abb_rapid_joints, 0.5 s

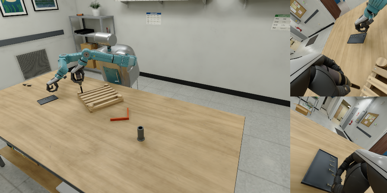R joints 109 42 -94 96 42 -76 94, 709 -239 43, 22 5 -97, 86 -49 17, 0, tips 18 39 106, 20 51 108, 7 45 63. L joints 128 26 -86 69 99 -76 1, 673 115 216, -4 8 -100, -73 68 9, 25, tips 20 -27 123, 23 -68 124, 6 -67 124. Torso joints 106. Base. Camera 1487 1180 761, -75 -45 -49, -50 87 -2
T_ROB_R: MoveAbsJ [108.8,41.8,-93.6,96.1,41.8,-75.9,94.5], vmax, fine, tool0;
T_ROB_R: g_MoveTo 0.0;
T_ROB_R: Set_thumb [17.9,38.5,106.1];
T_ROB_R: Set_index [19.6,51.1,107.9];
T_ROB_R: Set_middle [6.6,45.0,62.6];
T_ROB_L: MoveAbsJ [128.2,26.1,-85.6,68.7,98.9,-75.6,1.3], vmax, fine, tool0;
T_ROB_L: g_MoveTo 25.0;
T_ROB_L: Set_thumb [19.9,-27.3,123.4];
T_ROB_L: Set_index [23.4,-67.7,124.5];
T_ROB_L: Set_middle [5.7,-66.8,123.8];
Set_torso [105.7];
Set_base [0.0,0.0,0.0];

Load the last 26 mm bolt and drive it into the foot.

T_ROB_R: MoveAbsJ [111.4,57.1,-95.0,111.3,42.8,-54.8,72.2], vmax, fine, tool0;
T_ROB_R: Set_thumb [17.8,42.1,104.5];
T_ROB_R: Set_index [19.5,47.9,105.3];
T_ROB_R: Set_middle [6.7,44.7,63.2];
T_ROB_L: MoveAbsJ [128.5,26.0,-85.4,68.5,99.0,-76.0,1.2], vmax, fine, tool0;
T_ROB_L: g_MoveTo 9.6;
T_ROB_L: Set_thumb [19.9,-59.9,109.5];
T_ROB_L: Set_index [21.3,-52.0,120.1];
T_ROB_L: Set_middle [5.7,-51.8,115.9];
Set_torso [104.6];
